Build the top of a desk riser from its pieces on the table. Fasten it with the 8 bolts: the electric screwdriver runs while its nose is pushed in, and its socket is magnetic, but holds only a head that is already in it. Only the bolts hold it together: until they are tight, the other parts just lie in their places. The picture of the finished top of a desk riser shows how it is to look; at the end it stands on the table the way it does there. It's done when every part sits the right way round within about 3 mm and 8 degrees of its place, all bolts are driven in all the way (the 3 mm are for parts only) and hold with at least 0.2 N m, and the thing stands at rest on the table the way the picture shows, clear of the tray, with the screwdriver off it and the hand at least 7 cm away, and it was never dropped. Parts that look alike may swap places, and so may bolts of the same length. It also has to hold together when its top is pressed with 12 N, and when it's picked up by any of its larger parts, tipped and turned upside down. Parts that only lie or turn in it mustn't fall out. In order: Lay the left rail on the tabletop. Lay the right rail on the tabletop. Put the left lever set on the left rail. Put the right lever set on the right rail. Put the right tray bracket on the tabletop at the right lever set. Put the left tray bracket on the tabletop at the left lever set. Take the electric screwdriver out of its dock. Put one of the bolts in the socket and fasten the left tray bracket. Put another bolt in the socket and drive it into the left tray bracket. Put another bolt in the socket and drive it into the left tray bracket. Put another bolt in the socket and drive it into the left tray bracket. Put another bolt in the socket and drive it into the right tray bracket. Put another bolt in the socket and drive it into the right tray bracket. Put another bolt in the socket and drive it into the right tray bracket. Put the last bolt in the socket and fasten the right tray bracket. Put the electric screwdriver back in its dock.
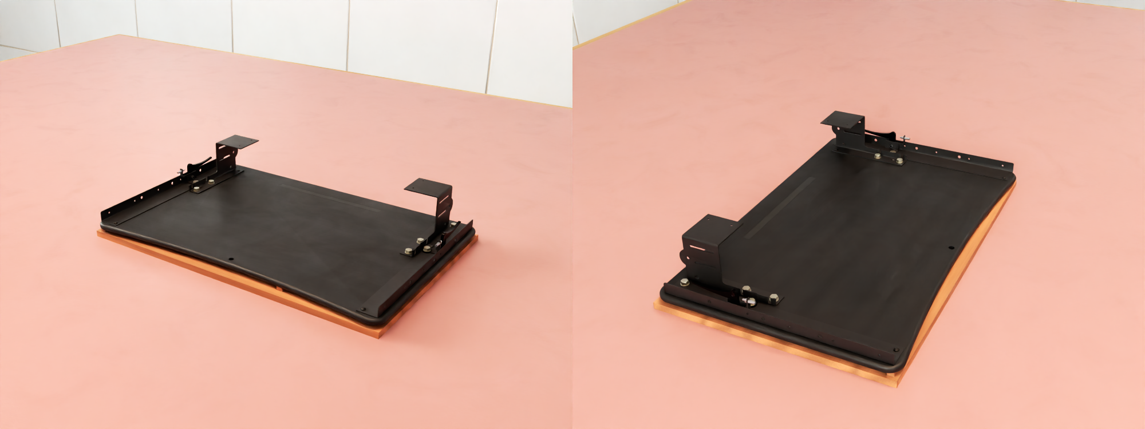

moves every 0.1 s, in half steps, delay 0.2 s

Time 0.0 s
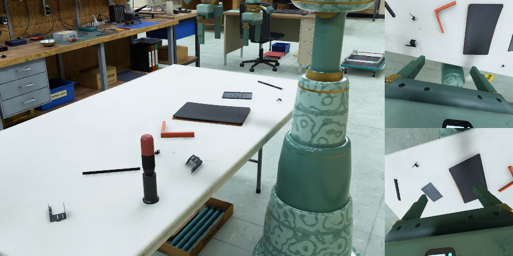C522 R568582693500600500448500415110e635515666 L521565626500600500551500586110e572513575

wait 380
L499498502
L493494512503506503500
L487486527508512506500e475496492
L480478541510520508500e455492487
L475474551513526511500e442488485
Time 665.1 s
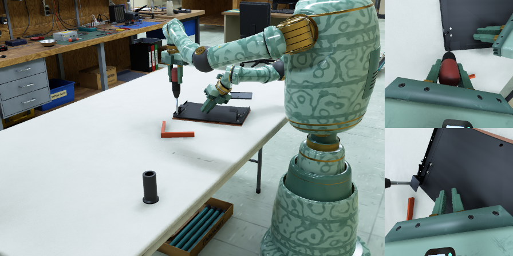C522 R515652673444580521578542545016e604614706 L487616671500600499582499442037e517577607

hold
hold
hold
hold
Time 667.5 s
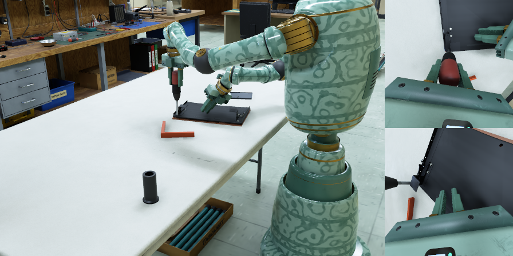C522 R515652673444580521578543545016e604614706 L487620671500600499581499442037e518579607

hold
hold
hold
hold
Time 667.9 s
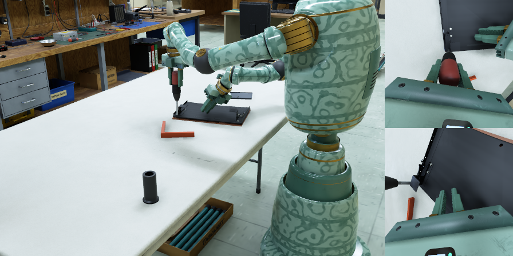C522 R515652673444580521578543545016e604614706 L487620671500600499581499442037e518579607

hold
hold
hold
hold
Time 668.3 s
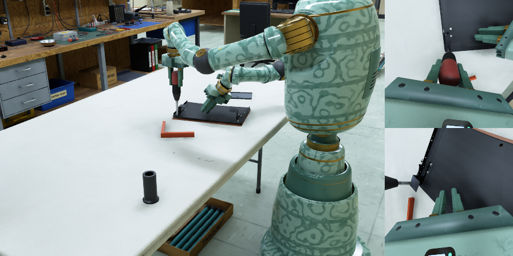C522 R515652673444580521578543545016e604614706 L487620671500600499581499442037e518579607

hold
hold
hold
hold
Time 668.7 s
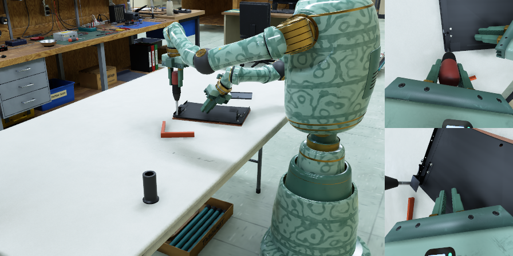C522 R515652673444580521578543545016e604614706 L487620671500600499581499442037e518579607

hold
hold
hold
hold
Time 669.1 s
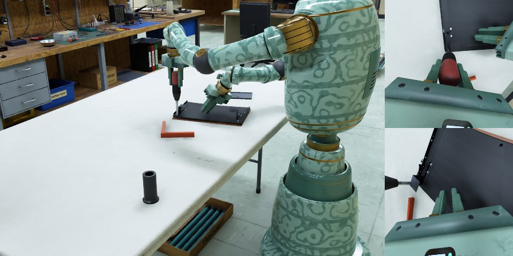C522 R515652673444580521578543545016e604614706 L487620671500600499582499443037e518579607

hold
hold
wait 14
L500502500
L500498500
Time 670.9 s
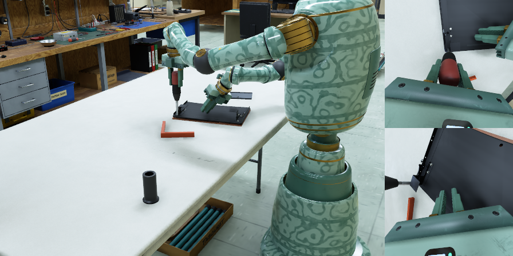C522 R515652673444580521578543545016e604614706 L487620671500600499581499442037e518579607

L500490500
L500482500
R502502499 L501468502
R500496500 L502456501
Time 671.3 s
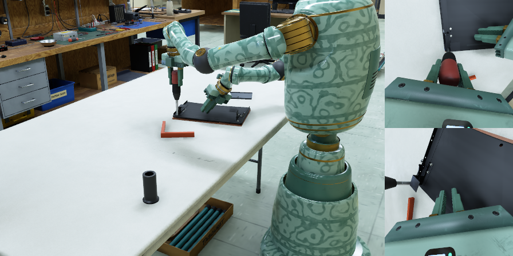C522 R515652673444580521578543545016e604614706 L487619671500600499581499442037e517578607

R499482498 L502452499
R502466499499498498500 L506450498
R507456502503494495500 L516450498
R516460512508486492504 L527452499
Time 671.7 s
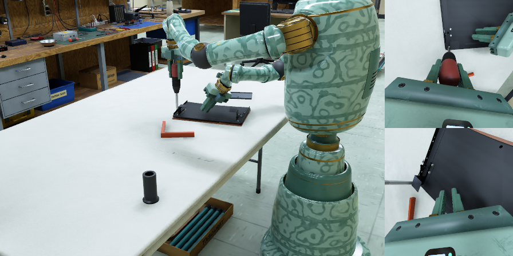C522 R515649673445581521579542545016e604614706 L487610671500600499582499442037e516574607

R527474524513474486500 L535454499
R539490535515464479500 L545458496
R547504541520454474500 L553462498
R552512546521448471500 L555466497
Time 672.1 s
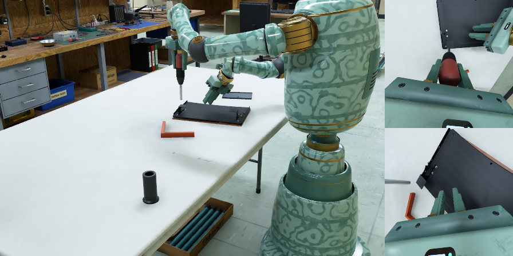C522 R520642676448584518574533559020e603612709 L493601671500600499582500442037e514568605

R555514549519446470500 L551472496
R556512551517444470500 L541476497
R556512551515442471500 L531480498
R557512551513442472500 L522486498
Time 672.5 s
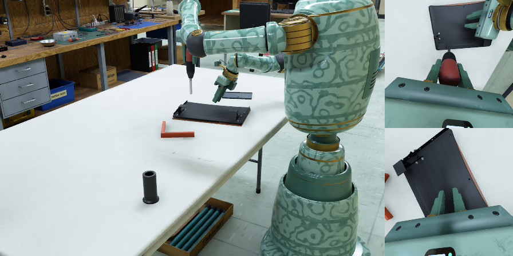C522 R531645686460591513550509586020e608609722 L504595670500600499581500442037e512562602

R557512549511442472500 L512492499
R555512549509442473500
R557512549508440475500
R557512549506440476500
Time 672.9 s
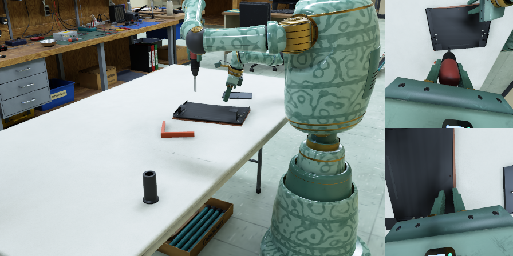C522 R543647697474596508510494599020e614603734 L507592670500600499582499442037e511559601

R559512550502438477500
R556510547500440477500e539488529
R553510541499446480500
R544510533497454482500
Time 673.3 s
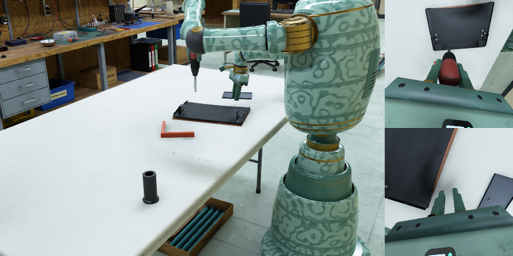C522 R554649706486599503469493595020e622598743 L507593670500600499582499442037e511559601

R533508528499464488500
R519504517500476492500
R511500509
hold
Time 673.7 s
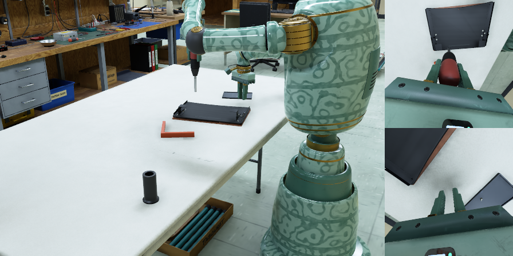C522 R564652715499600499437500577020e629597747 L507593670500600499582499442037e511559601

hold
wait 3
B501498500
B505493500
B510487500
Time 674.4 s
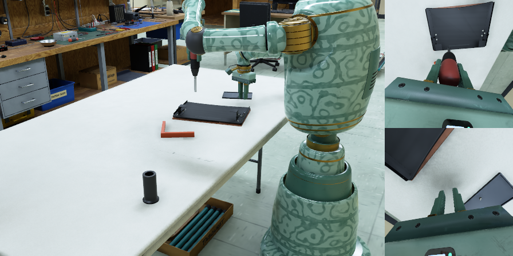C522 R565652715500600499435501576020e629596747 L507593670500600499582499442037e511559601

R501502502 B514480500
B517475500
B519472500
B520472500
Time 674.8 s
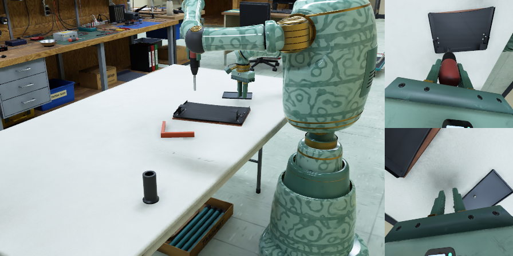C522 R564652722500600500435500576020e629596754 L507593676500600499582499442037e511559607

B518475500
B515479500
B510485500
B505493500
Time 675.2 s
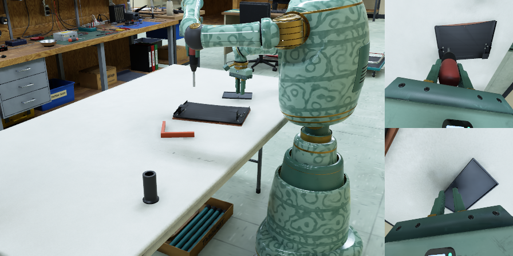C522 R563652736500600499435501576020e627596767 L506593691500600499581499442037e510559621

hold
hold
hold
hold
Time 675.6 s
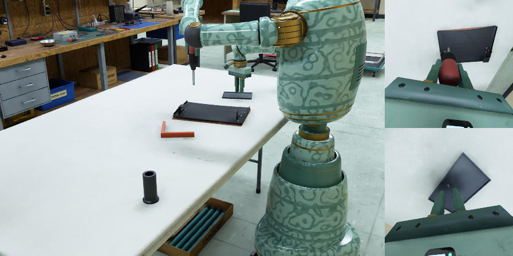C522 R563652741500600499435501576020e627596772 L505593695500600499581499442037e509559626

hold
hold
hold
L502496499
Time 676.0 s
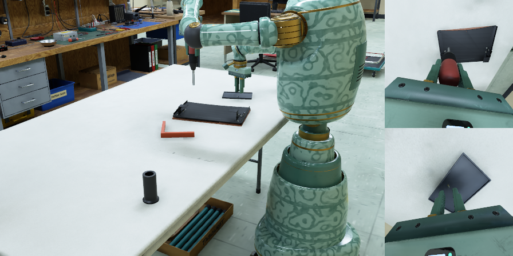C522 R563652741500600499435501576020e627596772 L505593695500600499581499442037e509559626

hold
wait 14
R502500499500500500496
R500506500500498500500
R500512500500498500492
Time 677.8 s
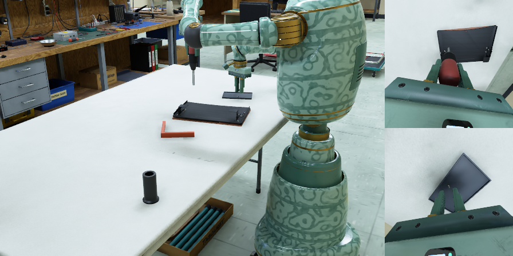C522 R563652740500600499435501576020e627596772 L505593695500600499582499442037e509559626

R501518502500496500500
R501522504
R501518502
R502512499501498502500
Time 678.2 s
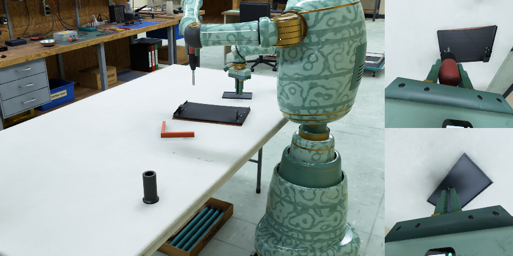C522 R562654741500600499433501575010e627597771 L505593695500600499582499442037e509559626

R502508499
R502504499
hold
hold
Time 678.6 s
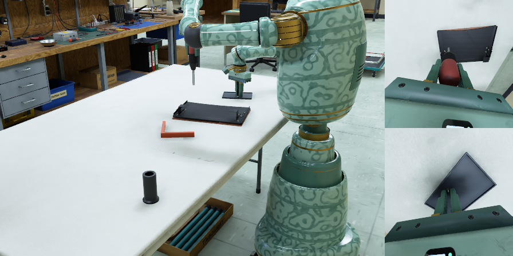C522 R563658741500600499432500574009e628599770 L505593695500600499582499442037e509559626

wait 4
R501502498500500500497
hold
R500500500
hold
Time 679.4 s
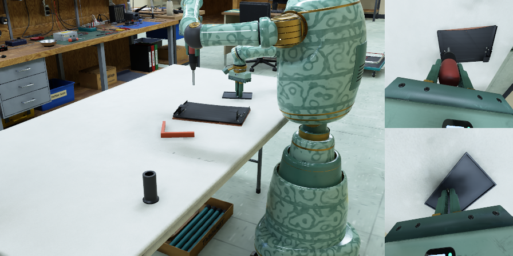C522 R563657741500600499432500574003e628599771 L505593695500600499582499442037e509559626

hold
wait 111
R502498499500500500497
hold
hold
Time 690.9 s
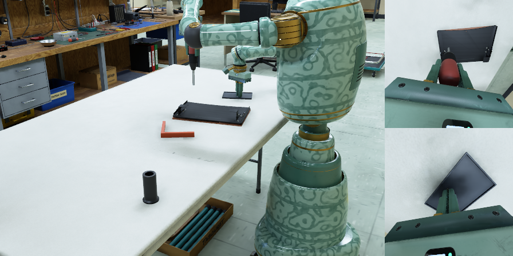C522 R563657741500600499432500574003e628599771 L505593695500600499582499442037e509559626

R500490500500500500509
R502478499
R502472499
R502472499
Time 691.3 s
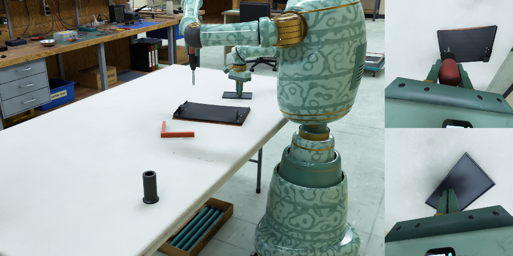C522 R563657741500600499432500574002e628598771 L505593695500600499582499442037e509559626

R500478500
R500490500
hold
hold
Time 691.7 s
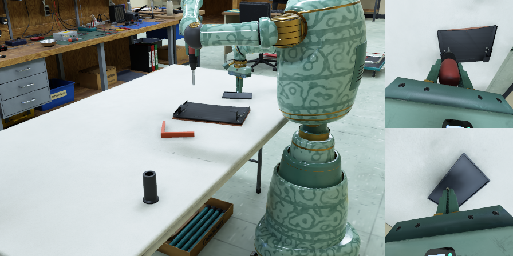C522 R563651741500600499432500574003e627596772 L505593695500600499582499442037e509559626

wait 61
R502498499501500502490
R498498499504504505500 L505496505
R493496498505510509500 L510498514
R487496497508518514500 L517496524
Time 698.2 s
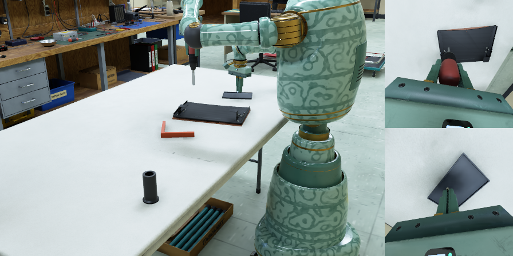C522 R563651741499600500433500574002e628596773 L505593695500600499582499442037e509559626

R481496497512526522500 L522496533
R478494494514532527500 L529494544
R478492494513534534500 L533494553
R478490496512534536500 L535494559
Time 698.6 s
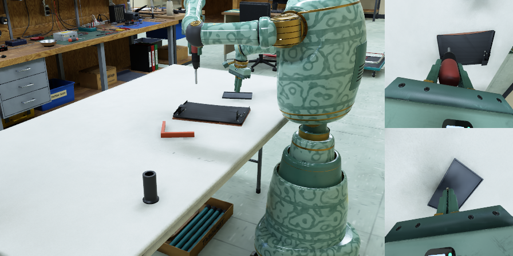C522 R559651741487599508446487583002e628597772 L509593701500600499581499442037e511559631

R478490496511532534500 L537496558e529502559
R476488494510532537500 L538498562
R478488494508532537500 L538500562
R478488494506530538500 L538498562
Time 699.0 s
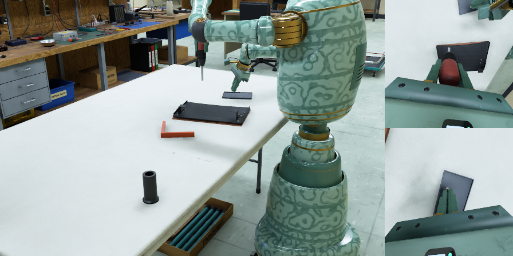C522 R553649740467592522473469591002e630601769 L516592714500600498581499442037e516558643

R478488494505530540500 L537496558
R478486496503528543500 L536496556
R479486493502526543500 L536496554
R479488493500524544500 L532496547
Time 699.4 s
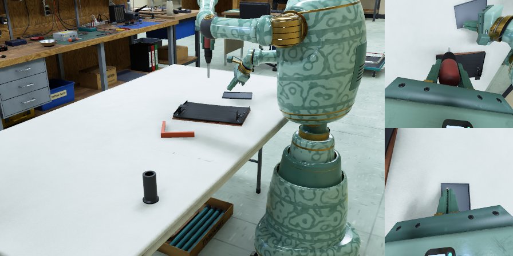C522 R548646739449578535505462592002e632607765 L524593727500600498582499442037e524556655

R479488493500524544500 L525496539
R479486493498522544500 L518496528
R479486493498520544500 L512494520
R479484493496516547500 L507494509
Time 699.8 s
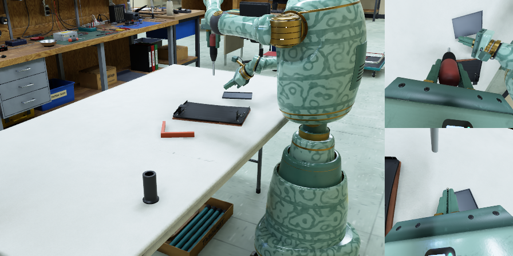C522 R543644738434560546534469589002e634612759 L530593736500600499582499442037e534554665

R481484491496514547500 L502496501
R481484493496514545500
R484488494495512541500
R489490497496508532500
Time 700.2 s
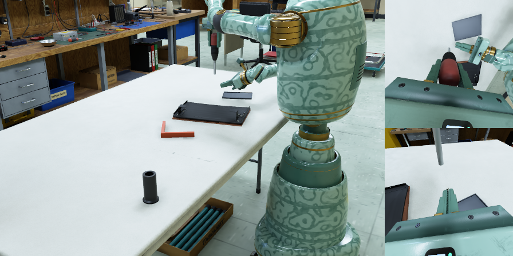C522 R538641736424537553552487584002e636616754 L531592738500600499581499442037e537553668

R493492496498504521500
R498494499499502511500
hold
hold
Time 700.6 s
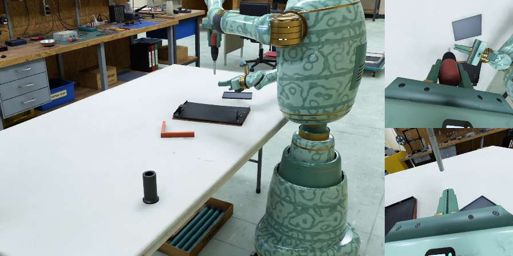C522 R535639736421523556558500581002e636619750 L531592738500600499581499442037e537553668

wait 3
B499502500
B494509500
B486519500
B479528500
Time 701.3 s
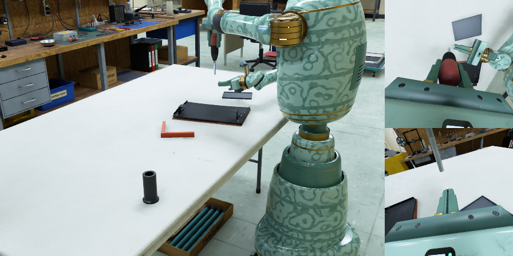C522 R535639736421523556558501581002e636619750 L531592738500600499582499442037e537553667

B475533500
B476533500
B479530500
L501498502 B484522500
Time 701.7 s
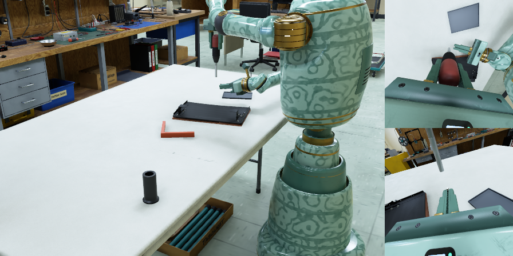C522 R536638724421522556558501581002e637619737 L532592727500600499581499442037e538553654

B491511500
hold
hold
hold
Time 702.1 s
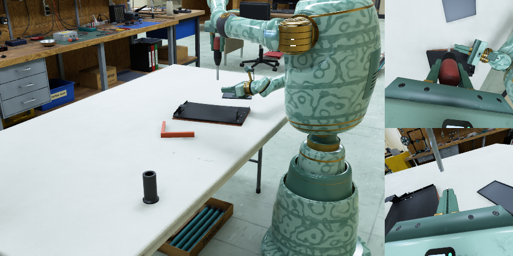C522 R538638710421522557558501581002e638619725 L534592712500600499582500442037e539553643

hold
hold
hold
hold
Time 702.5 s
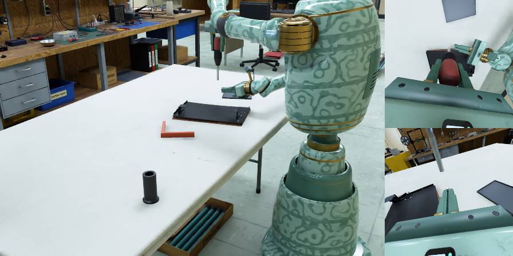C522 R538638710421522557558501581002e638619725 L534592713500600499582499442037e540553643

hold
hold
hold
hold
hold
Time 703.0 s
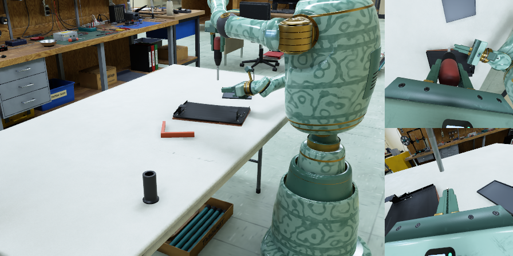C522 R538638711421522557558501581002e638619725 L534592713500600499582499442037e540553643

hold
R498498501 L502498499
R495498504 L500502500
R489498507 L500504500
R483500513 L501506502
R481500514 L501506502
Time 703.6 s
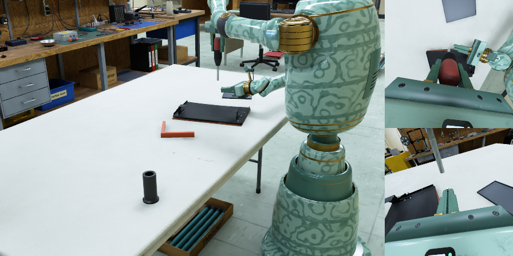C522 R537638711421522557558501581002e638619725 L534593713500600499582499442037e540554643

R485500512 L502504501
R489498507 L502502501
hold
hold
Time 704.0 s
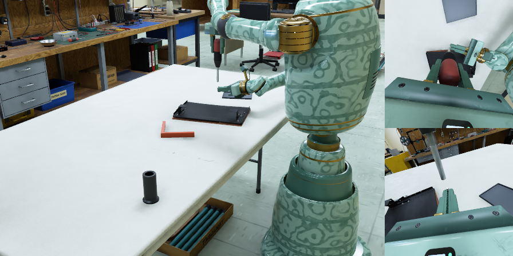C522 R533639714421522557558501581002e635618726 L534595714500600499581499442037e540555643

hold
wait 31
L502502499
L504510499
L504516499
